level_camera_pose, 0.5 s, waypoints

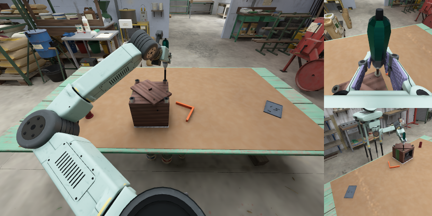R 18 241 633, 31 48 82, 94 -1 -35, 28. Base. Head 0 43. Camera 575, 0 68 73, 100 0 0
R505560408531548582594499465028 B500500500 E500500

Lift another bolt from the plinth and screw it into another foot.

R505561408531548582594499465000
